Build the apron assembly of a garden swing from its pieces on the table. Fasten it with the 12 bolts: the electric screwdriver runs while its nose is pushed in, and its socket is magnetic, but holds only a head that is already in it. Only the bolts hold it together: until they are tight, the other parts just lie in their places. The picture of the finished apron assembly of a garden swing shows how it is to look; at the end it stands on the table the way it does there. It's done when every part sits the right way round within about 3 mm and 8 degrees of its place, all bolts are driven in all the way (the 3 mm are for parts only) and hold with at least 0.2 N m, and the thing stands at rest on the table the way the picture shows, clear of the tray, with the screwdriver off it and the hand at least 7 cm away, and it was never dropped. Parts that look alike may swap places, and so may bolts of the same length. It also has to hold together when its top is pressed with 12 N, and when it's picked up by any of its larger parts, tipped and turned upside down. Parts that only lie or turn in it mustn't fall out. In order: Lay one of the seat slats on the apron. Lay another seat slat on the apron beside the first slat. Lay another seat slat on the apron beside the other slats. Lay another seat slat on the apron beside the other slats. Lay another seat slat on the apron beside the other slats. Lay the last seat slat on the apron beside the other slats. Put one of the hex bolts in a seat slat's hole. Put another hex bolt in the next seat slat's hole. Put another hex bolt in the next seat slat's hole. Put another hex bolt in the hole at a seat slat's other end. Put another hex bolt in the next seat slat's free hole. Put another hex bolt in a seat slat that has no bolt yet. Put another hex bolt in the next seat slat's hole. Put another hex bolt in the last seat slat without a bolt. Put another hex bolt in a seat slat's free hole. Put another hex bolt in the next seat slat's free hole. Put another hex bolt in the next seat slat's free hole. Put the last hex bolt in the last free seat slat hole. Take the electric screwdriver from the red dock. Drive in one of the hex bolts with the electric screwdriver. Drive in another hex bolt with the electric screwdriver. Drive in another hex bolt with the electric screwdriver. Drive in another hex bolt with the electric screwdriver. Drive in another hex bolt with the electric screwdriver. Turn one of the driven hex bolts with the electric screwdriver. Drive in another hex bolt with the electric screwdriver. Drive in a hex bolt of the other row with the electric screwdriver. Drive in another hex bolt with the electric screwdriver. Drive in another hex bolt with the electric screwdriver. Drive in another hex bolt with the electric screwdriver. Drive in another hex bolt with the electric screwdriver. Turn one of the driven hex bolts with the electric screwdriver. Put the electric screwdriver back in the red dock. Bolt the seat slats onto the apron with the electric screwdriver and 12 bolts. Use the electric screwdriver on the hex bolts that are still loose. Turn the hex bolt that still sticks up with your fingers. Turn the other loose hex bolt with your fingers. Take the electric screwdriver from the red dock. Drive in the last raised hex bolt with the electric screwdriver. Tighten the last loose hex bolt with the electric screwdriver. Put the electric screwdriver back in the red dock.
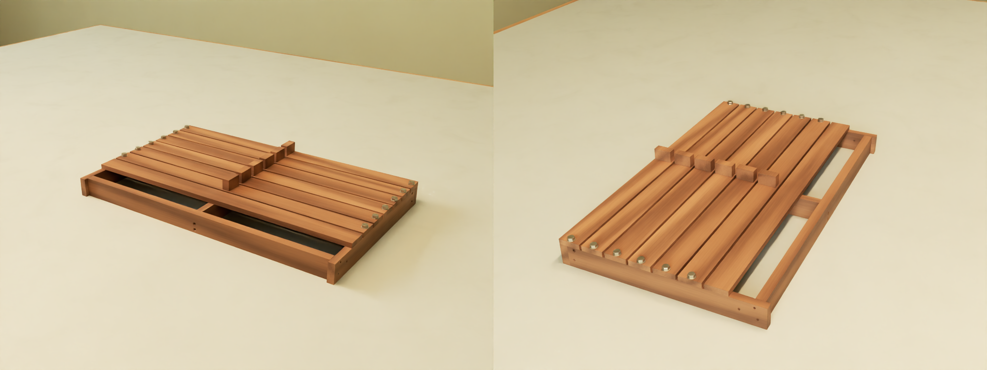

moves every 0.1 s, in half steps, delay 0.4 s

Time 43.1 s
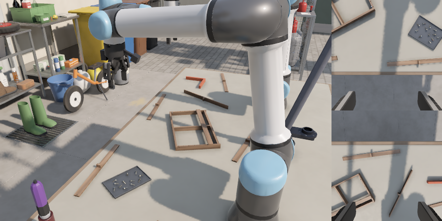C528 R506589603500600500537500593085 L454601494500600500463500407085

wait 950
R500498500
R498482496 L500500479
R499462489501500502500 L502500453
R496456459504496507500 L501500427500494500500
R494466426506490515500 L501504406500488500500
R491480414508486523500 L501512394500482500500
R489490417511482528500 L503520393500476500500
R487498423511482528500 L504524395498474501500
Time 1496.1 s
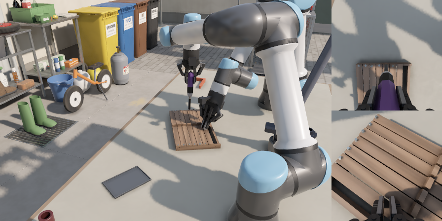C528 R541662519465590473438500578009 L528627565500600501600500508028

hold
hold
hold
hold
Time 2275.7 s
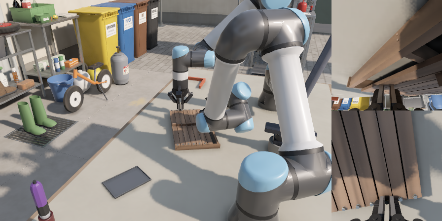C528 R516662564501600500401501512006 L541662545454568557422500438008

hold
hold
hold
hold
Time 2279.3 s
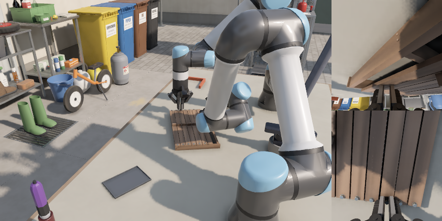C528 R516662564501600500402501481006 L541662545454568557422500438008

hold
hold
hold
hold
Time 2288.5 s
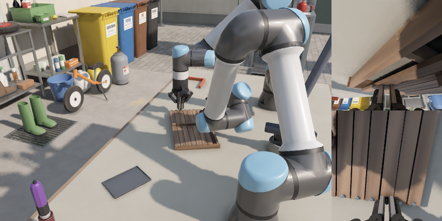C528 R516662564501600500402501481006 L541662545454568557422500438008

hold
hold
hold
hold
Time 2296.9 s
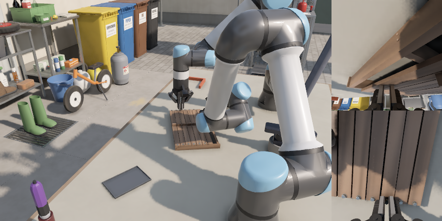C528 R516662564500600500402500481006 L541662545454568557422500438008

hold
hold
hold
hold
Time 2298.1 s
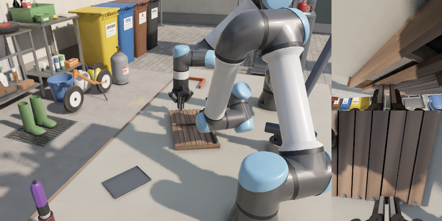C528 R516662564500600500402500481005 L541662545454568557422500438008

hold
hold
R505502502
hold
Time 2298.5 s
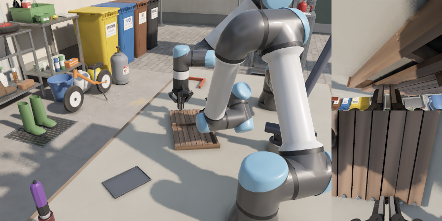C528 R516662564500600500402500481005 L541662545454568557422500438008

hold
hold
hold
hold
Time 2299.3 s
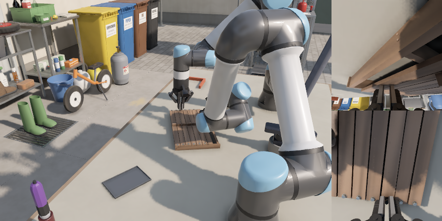C528 R516662564500600500402500481005 L541662545454568557422500438008

hold
hold
hold
hold
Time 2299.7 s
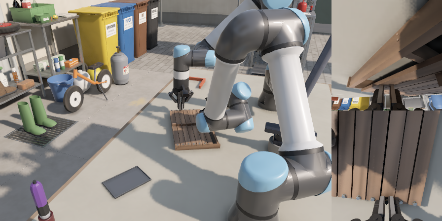C528 R516662564500600500402500481005 L541662545454568557422500438008

hold
hold
hold
hold
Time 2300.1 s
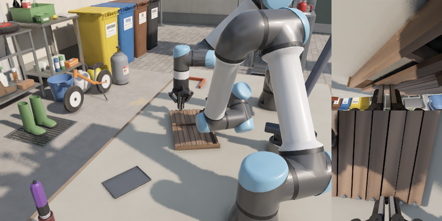C528 R516662564500600500402500481005 L541662545454568557422500438008

hold
hold
hold
hold
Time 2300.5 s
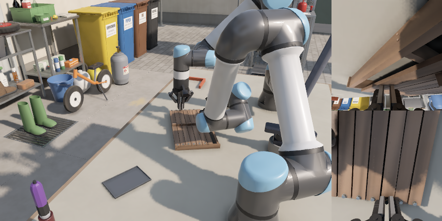C528 R516662564500600500402500481005 L541662545454568557422500438008

hold
hold
hold
hold
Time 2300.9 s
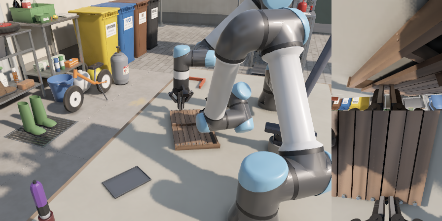C528 R516662564500600500402500481005 L541662545454568557422500438008

hold
hold
hold
hold
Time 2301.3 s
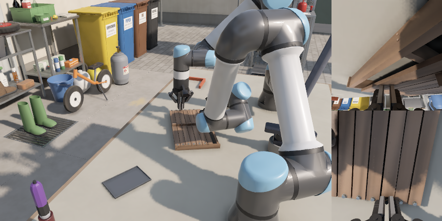C528 R516662564500600500402500481005 L541662545454568557422500438008

hold
hold
hold
hold
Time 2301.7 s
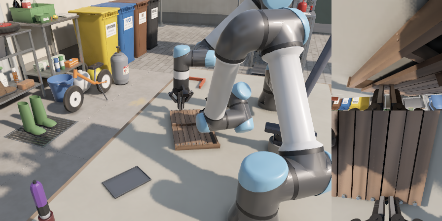C528 R516662564500600500402500481005 L541662545454568557422500438008

hold
hold
hold
hold
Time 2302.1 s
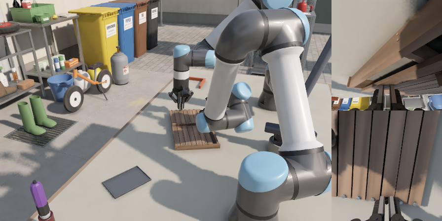C528 R516662564500600500402500481005 L541662545454568557422500438008

hold
hold
hold
hold
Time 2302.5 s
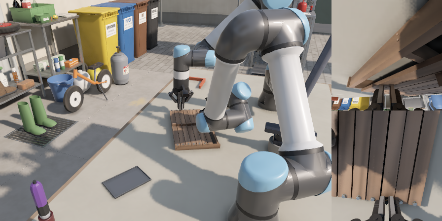C528 R516662564500600500402500481005 L541662545454568557422500438008

hold
hold
hold
hold
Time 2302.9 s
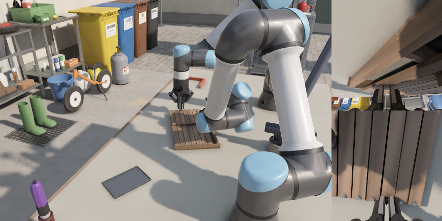C528 R516662564500600500402500481005 L541662545454568557422500438008

hold
hold
hold
hold
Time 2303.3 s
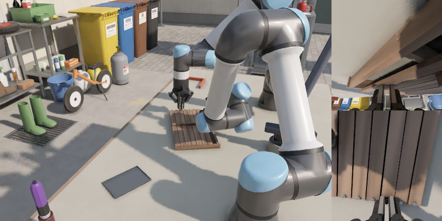C528 R516662564500600500402500481005 L541662545454568557422500438008

hold
hold
hold
hold
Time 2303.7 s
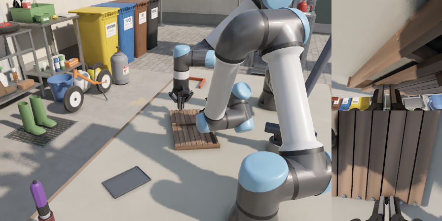C528 R516662564500600500402500481005 L541662545454568557422500438008

hold
hold
hold
hold
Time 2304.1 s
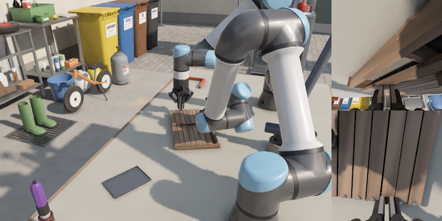C528 R516662564500600500402500481005 L541662545454568557422500438008

hold
hold
hold
hold
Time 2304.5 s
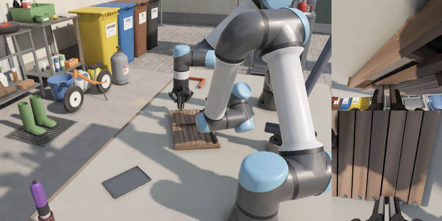C528 R516662564500600500402500481005 L541662545454568557422500438008

hold
hold
hold
hold
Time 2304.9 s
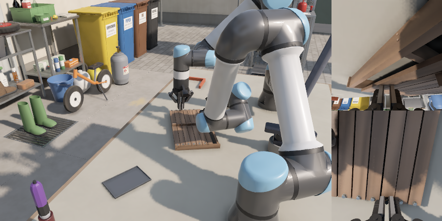C528 R516662564500600500402500481005 L541662545454568557422500438008

hold
hold
hold
hold
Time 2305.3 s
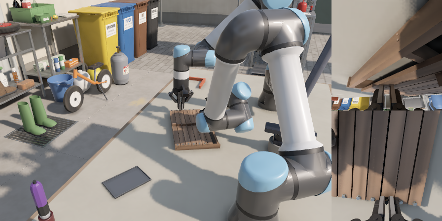C528 R516662564500600500402500481005 L541662545454568557422500438008

R503502501
R500502500
R497502499
hold
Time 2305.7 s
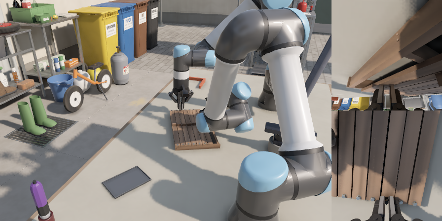C528 R516662564500600500402500481005 L541662545454568557422500438008

hold
hold
hold
hold
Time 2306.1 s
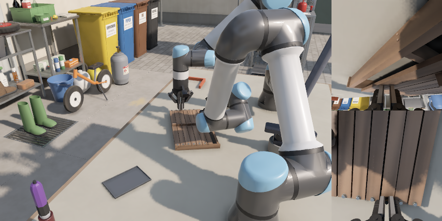C528 R516662564501600500402501481005 L541662545454568557422500438008

hold
hold
hold
hold
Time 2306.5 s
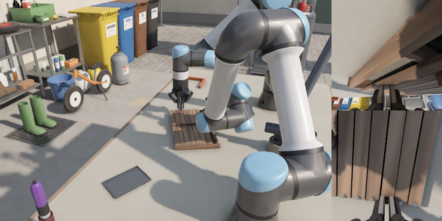C528 R516662564501600500402501481005 L541662545454568557422500438008

hold
hold
hold
hold
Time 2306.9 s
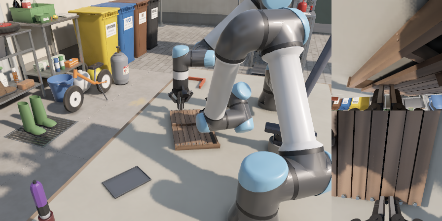C528 R516662564501600500402501481005 L541662545454568557422500438008

hold
hold
hold
hold
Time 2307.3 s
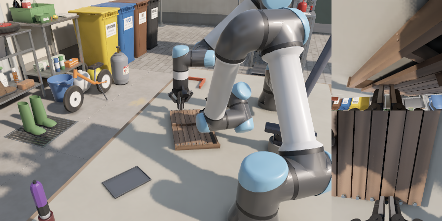C528 R516662564501600500402501481005 L541662545454568557422500438008

hold
hold
hold
hold
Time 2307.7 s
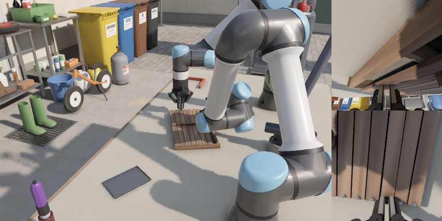C528 R516662564501600500402501481005 L541662545454568557422500438008

hold
hold
hold
hold
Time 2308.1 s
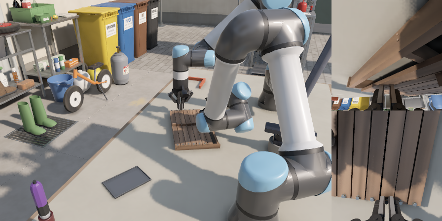C528 R516662564501600500402501481005 L541662545454568557422500438008

hold
hold
hold
hold
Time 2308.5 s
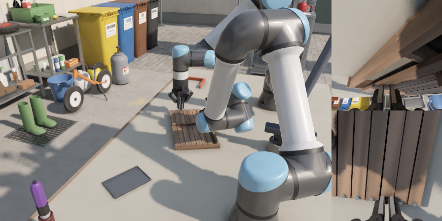C528 R516662564501600500402501481005 L541662545454568557422500438008

hold
hold
hold
hold
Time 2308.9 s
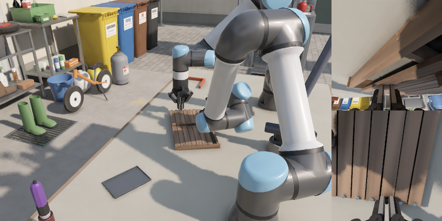C528 R516662564501600500402501481005 L541662545454568557422500438008

hold
hold
hold
hold
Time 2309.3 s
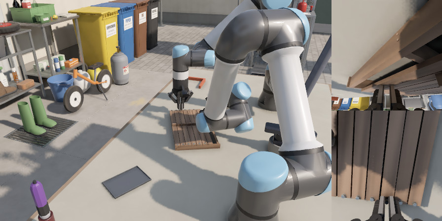C528 R516662564501600500402501481005 L541662545454568557422500438008

hold
hold
hold
hold
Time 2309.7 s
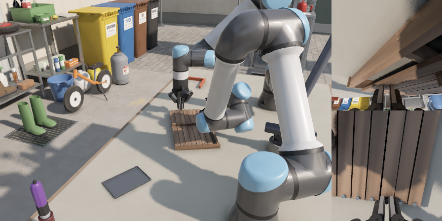C528 R516662564501600500402501481005 L541662545454568557422500438008

hold
hold
hold
hold
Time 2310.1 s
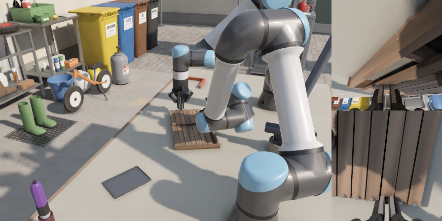C528 R516662564501600500402501481005 L541662545454568557422500438008

hold
hold
hold
hold
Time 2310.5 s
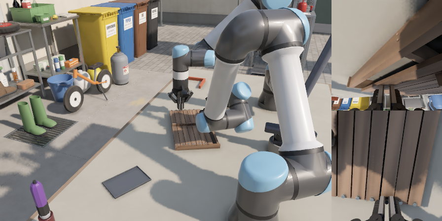C528 R516662564501600500402501481005 L541662545454568557422500438008

hold
hold
hold
hold
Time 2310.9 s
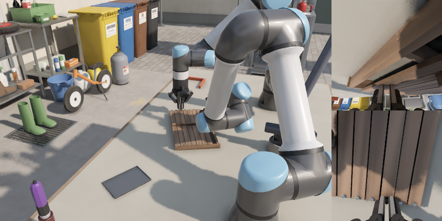C528 R516662564501600500402501481005 L541662545454568557422500438008

hold
hold
hold
hold
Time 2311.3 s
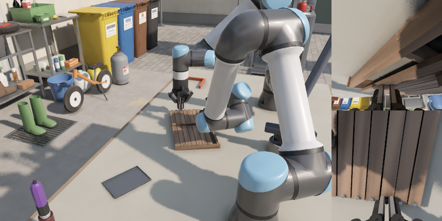C528 R516662564501600500402501481005 L541662545454568557422500438008

hold
hold
hold
hold
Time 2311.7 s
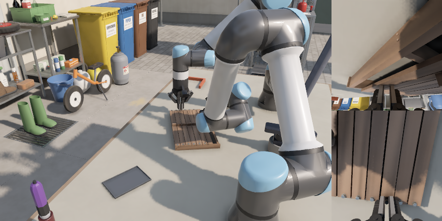C528 R516662564501600500402501481005 L541662545454568557422500438008

hold
hold
hold
hold
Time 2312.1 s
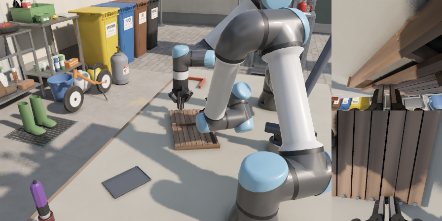C528 R516662564501600500402501481005 L541662545454568557422500438008

hold
hold
hold
hold
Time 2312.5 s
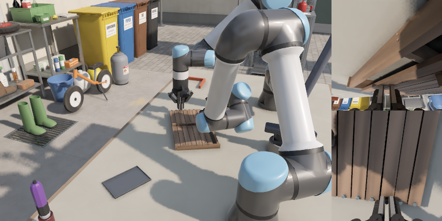C528 R516662564501600500402501481005 L541662545454568557422500438008

R497500499
hold
R496502500
hold
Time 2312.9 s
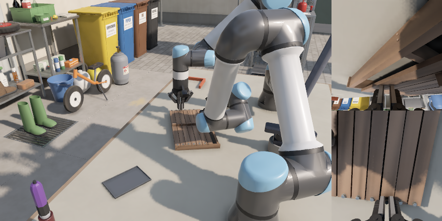C528 R516662564501600500402501481005 L541662545454568557422500438008

hold
hold
hold
hold
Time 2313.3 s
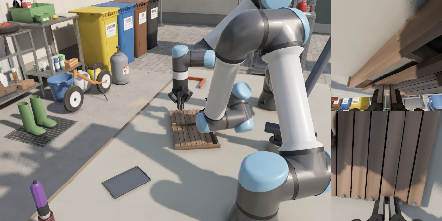C528 R516662564502600500402502481005 L541662545454568557422500438008

hold
hold
hold
hold
